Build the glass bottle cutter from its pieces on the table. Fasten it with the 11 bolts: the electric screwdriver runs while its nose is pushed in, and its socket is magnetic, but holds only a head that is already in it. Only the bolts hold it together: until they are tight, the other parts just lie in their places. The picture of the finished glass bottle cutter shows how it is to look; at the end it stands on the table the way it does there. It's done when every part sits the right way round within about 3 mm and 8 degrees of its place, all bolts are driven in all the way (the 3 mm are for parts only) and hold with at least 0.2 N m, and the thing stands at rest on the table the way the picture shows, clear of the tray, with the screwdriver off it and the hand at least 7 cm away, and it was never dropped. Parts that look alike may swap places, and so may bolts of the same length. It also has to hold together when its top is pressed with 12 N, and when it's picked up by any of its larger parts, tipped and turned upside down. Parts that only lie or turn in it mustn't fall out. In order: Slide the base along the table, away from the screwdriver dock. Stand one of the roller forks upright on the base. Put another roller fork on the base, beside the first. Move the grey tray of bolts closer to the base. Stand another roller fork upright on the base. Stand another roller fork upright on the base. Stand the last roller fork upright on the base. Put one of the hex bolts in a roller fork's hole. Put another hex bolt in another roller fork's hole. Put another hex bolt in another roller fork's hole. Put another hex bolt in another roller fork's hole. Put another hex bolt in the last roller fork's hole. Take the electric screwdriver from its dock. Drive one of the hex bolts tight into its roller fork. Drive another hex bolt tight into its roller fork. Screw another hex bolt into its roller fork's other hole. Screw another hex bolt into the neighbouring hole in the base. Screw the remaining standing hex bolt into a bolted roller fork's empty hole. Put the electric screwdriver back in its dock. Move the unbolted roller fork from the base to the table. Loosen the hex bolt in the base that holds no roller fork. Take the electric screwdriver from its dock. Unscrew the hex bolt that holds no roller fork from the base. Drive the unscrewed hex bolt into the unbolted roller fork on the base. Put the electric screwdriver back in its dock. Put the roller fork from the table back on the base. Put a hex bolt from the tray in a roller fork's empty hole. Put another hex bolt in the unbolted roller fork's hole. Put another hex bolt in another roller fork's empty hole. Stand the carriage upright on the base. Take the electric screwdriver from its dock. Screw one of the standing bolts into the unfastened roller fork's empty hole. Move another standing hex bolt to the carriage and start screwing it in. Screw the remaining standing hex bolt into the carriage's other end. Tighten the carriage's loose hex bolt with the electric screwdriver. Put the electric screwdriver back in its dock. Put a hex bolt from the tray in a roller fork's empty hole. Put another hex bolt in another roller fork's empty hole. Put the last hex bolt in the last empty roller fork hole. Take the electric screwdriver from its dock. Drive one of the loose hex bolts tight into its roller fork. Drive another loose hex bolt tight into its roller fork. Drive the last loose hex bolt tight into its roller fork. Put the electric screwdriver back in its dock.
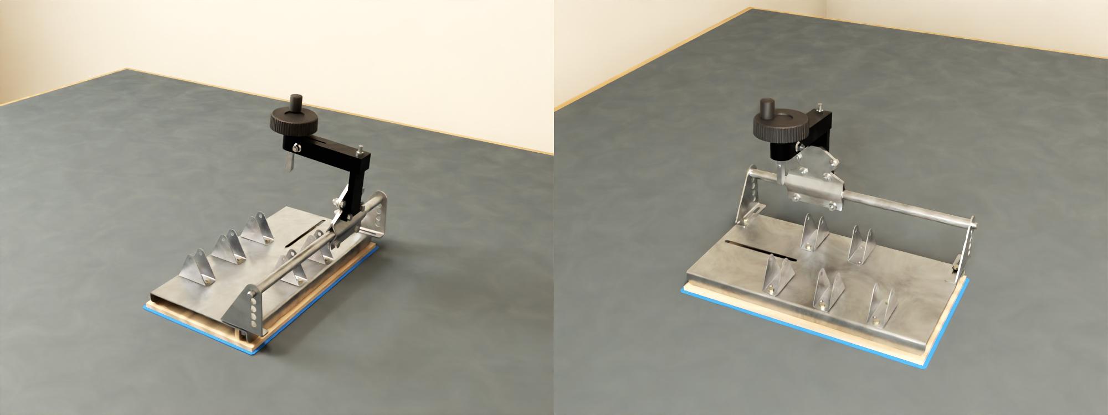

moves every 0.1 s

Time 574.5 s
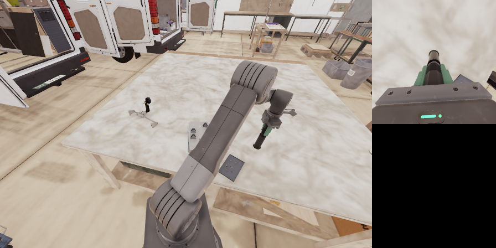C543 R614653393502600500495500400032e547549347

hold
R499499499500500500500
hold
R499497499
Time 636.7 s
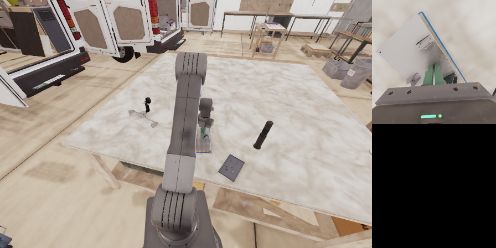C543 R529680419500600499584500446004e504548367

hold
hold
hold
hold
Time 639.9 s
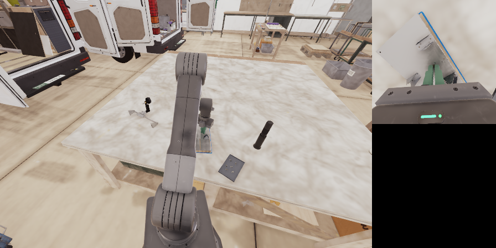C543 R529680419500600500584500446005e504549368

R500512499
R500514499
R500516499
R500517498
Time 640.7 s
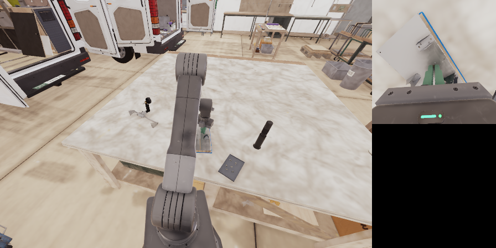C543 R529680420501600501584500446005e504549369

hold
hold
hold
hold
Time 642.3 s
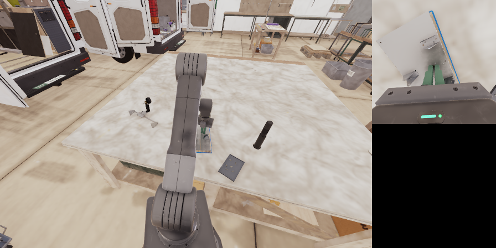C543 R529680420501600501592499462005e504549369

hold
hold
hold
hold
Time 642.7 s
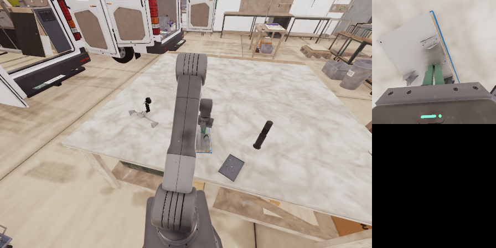C543 R529680420501600501593500462005e504549369

hold
hold
hold
hold
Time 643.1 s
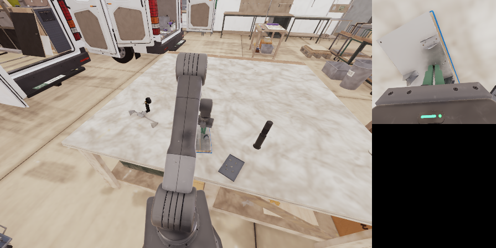C543 R529680420501600501593500462005e505549369

hold
hold
hold
hold
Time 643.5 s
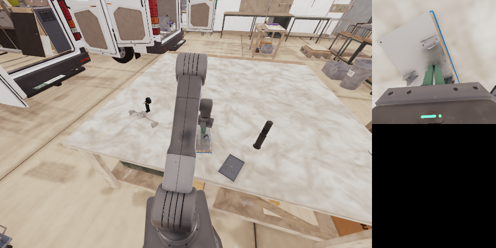C543 R529680420501600501593500462005e505549369

hold
hold
hold
hold
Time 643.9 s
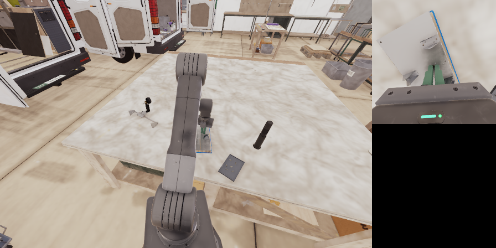C543 R529680420501600501593500462005e505549369

hold
hold
hold
hold
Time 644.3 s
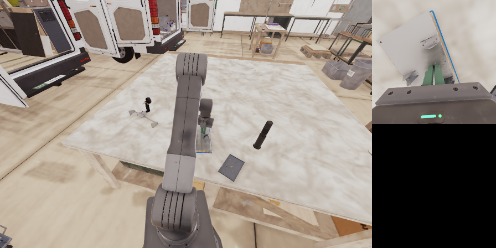C543 R529680420501600501593500462005e505549369

hold
hold
hold
hold
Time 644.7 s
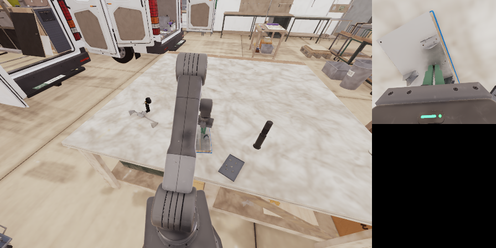C543 R529680420501600501593500462005e505549369

hold
hold
hold
hold
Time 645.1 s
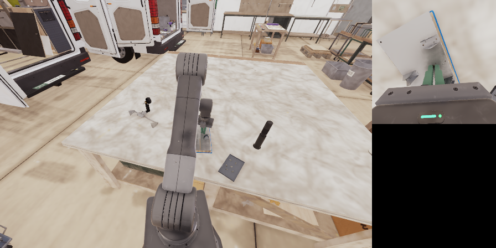C543 R529680420501600501593500462005e505549369

hold
hold
hold
hold
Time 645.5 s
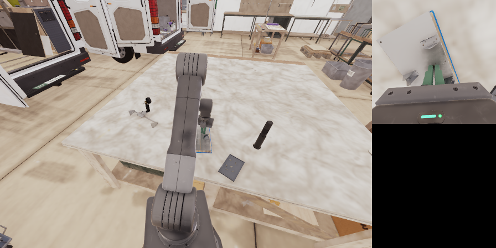C543 R529680420501600501593500463005e505549369

hold
hold
hold
hold
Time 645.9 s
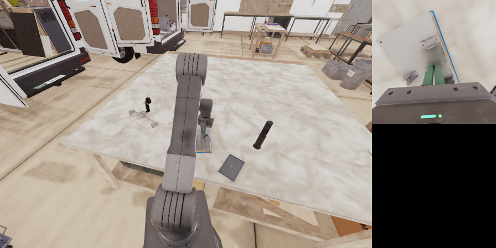C543 R529680420501600501593500463005e504549369

hold
hold
hold
hold
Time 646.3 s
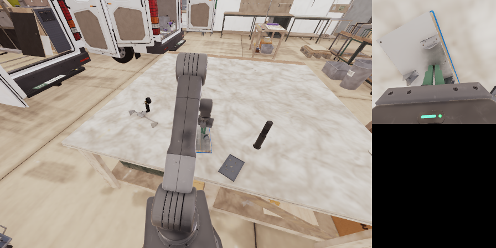C543 R529680420501600501593500463005e504549369

hold
hold
hold
hold
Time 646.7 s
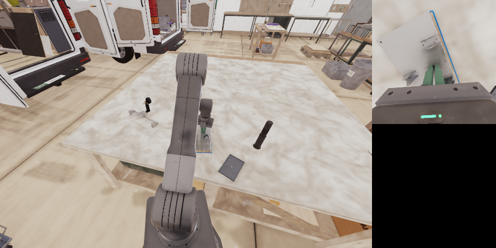C543 R529680420501600501593500463005e504549369

hold
hold
hold
hold
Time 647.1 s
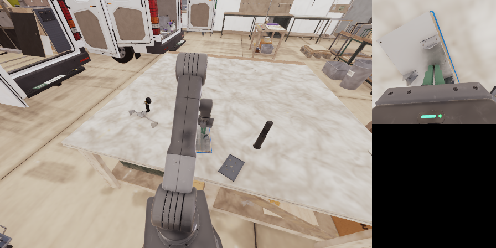C543 R529680420501600501593500463005e504549369

hold
hold
hold
hold
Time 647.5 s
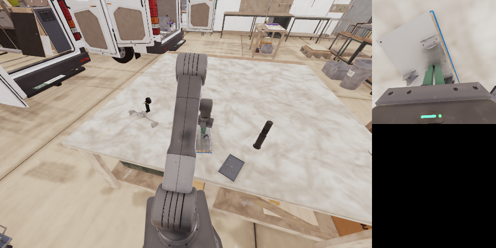C543 R529680420501600501593500463005e504549369

hold
hold
hold
hold
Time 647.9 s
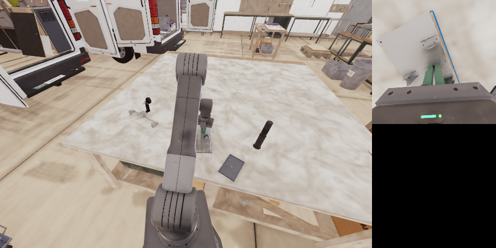C543 R529680420501600501593500463005e504549369

hold
hold
hold
hold
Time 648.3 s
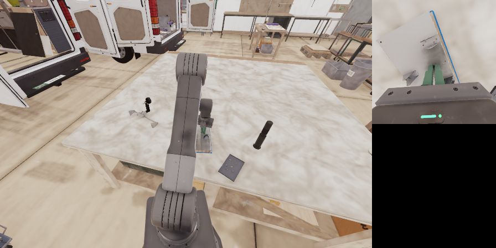C543 R529680420501600501593500463005e504549369

hold
hold
hold
hold
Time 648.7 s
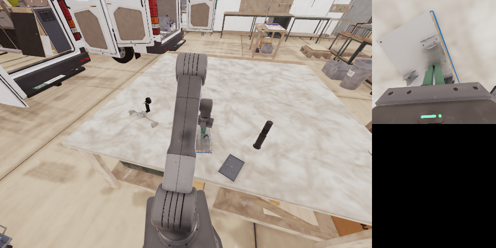C543 R529680420501600501593500463005e504549369

hold
hold
hold
hold
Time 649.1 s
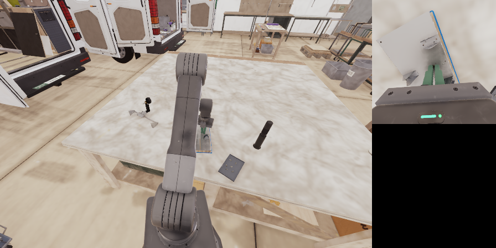C543 R529680420501600501593500463005e504549369

hold
hold
hold
hold
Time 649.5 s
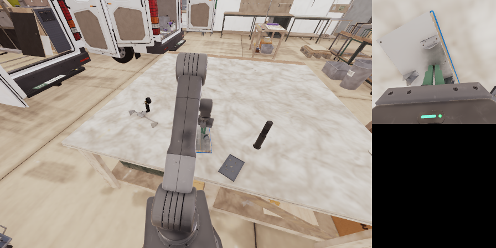C543 R529680420501600501593500463005e504549369

hold
R500518498
R500516498
R500514498
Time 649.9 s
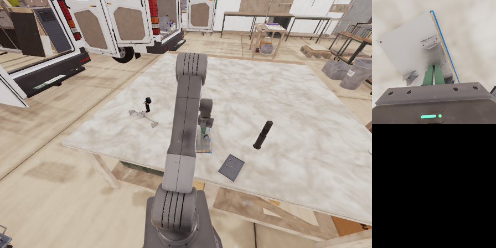C543 R529680420501600501593500463005e504549369

R500512498
R500511498
R500509498
R500508498
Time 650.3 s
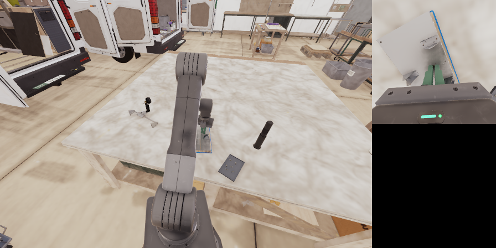C543 R529680419501600501593500463005e504549368

hold
hold
hold
hold
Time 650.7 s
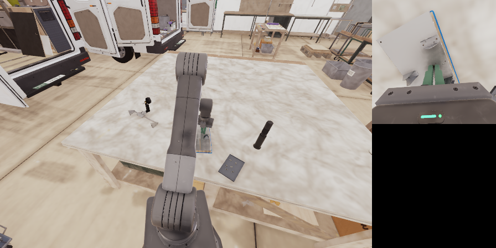C543 R529680419500600501593500463005e504549368

hold
hold
hold
hold
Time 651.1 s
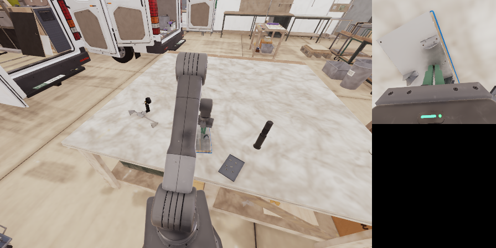C543 R529680419500600501593500463005e504549368

hold
hold
hold
hold
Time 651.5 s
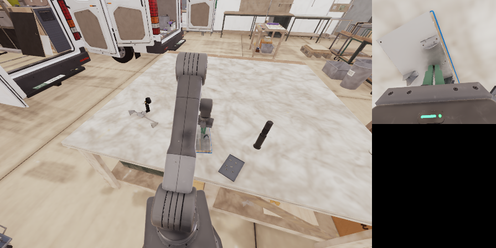C543 R529680419500600501593500463005e504549368

hold
hold
hold
hold
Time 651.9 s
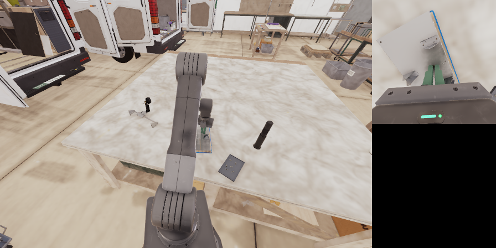C543 R529680419500600501593500463005e504549368

hold
hold
hold
hold
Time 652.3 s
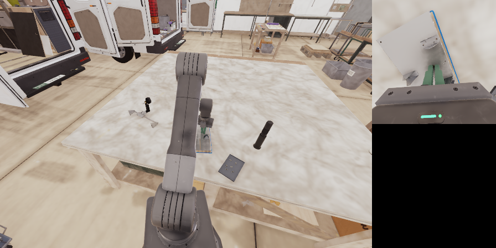C543 R529680419500600501593500463005e504549368

hold
hold
hold
hold
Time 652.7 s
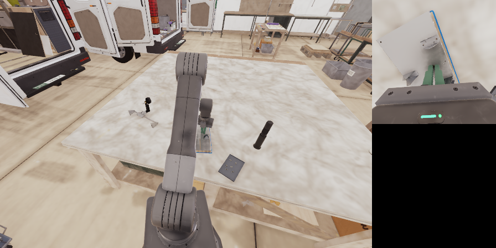C543 R529680419500600501593500463005e504549368

hold
hold
hold
hold
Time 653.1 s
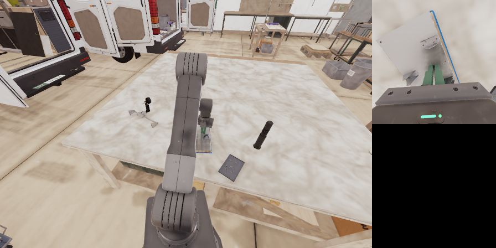C543 R529680419500600500593500463005e504549368

hold
hold
hold
hold
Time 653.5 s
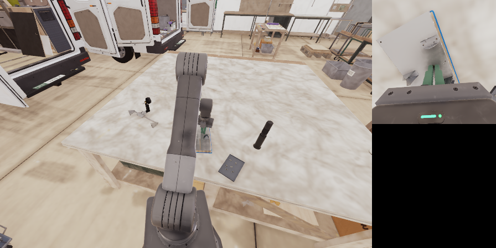C543 R529680419500600500593500463005e504549368

hold
hold
hold
hold
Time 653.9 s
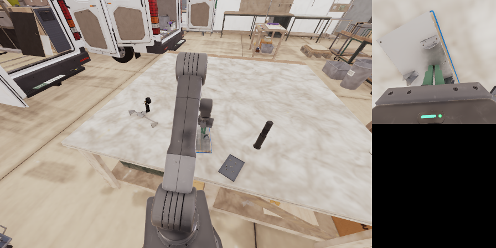C543 R529680419500600500593500463005e504549368

hold
hold
hold
hold
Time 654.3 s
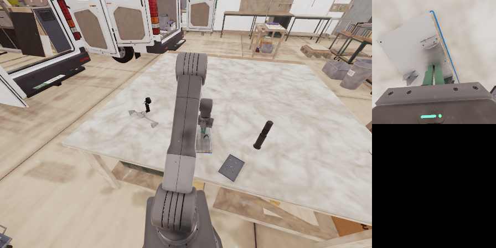C543 R529680419500600500593500463005e504549368

hold
hold
hold
R499507498
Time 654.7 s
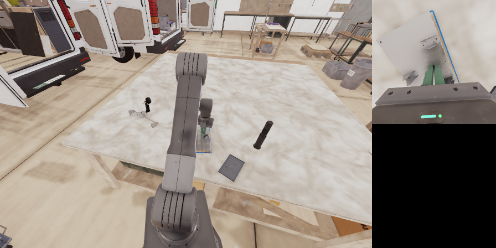C543 R529680419500600500593500463005e504549368

R499504498
R499500497499500500514
R499499497499500500508
hold
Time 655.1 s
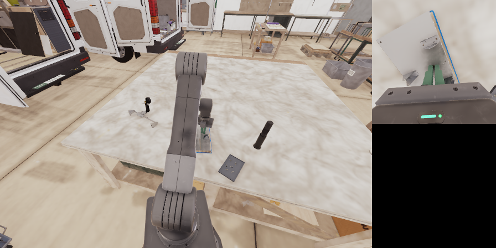C543 R529680419501600500593499463005e504548367

hold
hold
hold
hold
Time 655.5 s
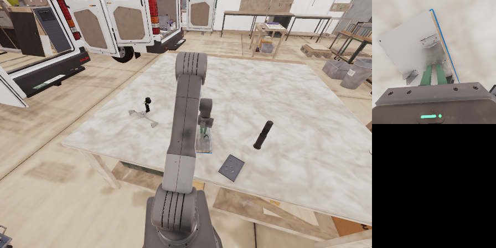C543 R529680418501600500593499463013e504548367

R499499499
R499497500
hold
hold
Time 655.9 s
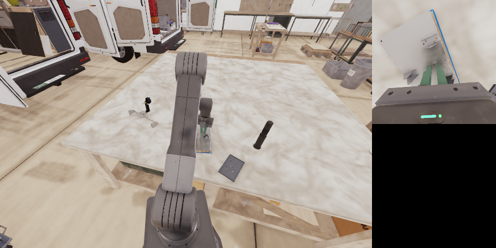C543 R529680418500600499593499463013e504548367

hold
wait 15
R500499499500502500500
R499499499500510500500
R499499500500519500500
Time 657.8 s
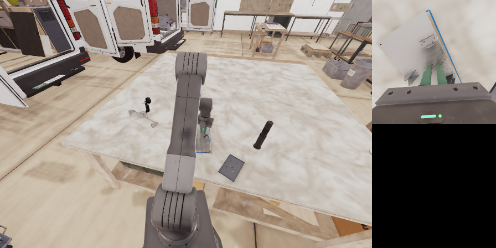C543 R529680418500600499589499454013e504548367

R498499501500530500500
R498500501500538500500
R498500501500542500500
R498499502500542500500
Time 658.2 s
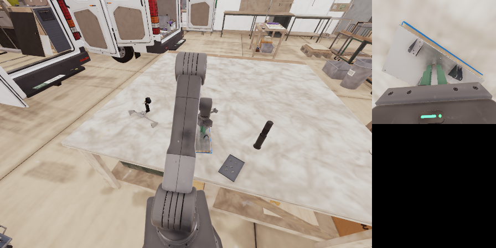C543 R528680419500600499557499418013e504548367

R499499502500543500500
R499499501500542501500
R500499501500539502500
R500499501500533502500
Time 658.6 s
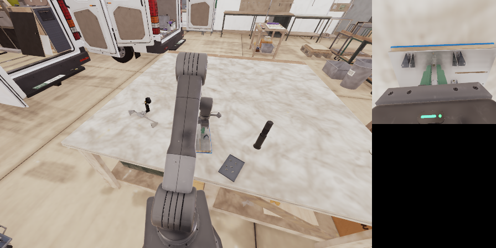C543 R528679420498600500494500400013e504549367

R500500500500520501500
R500500499500509501500
hold
hold
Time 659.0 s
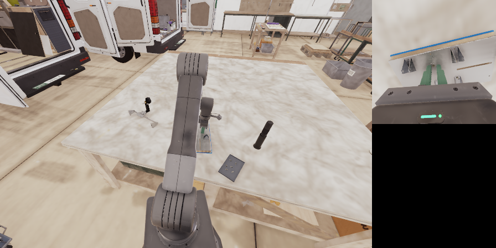C543 R528680420496600500481500402013e505549367

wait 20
R499499500
hold
R499500499
R499500499
hold
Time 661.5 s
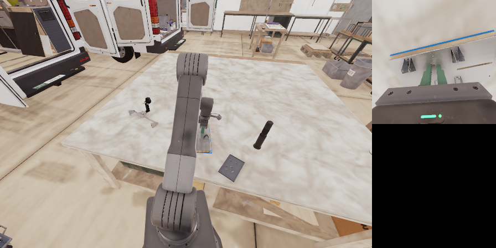C543 R528680420496600500481500402013e505549368

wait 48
R499499499500500500487
hold
hold
hold
R500499499
hold
hold
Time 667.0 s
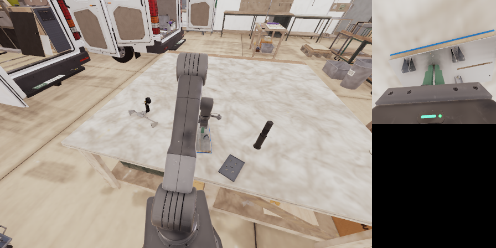C543 R528680421496600500481500402005e505549367

hold
hold
hold
hold
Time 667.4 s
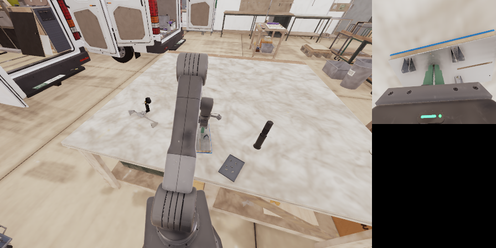C543 R528680421496600500481500402004e505549367

hold
hold
hold
hold
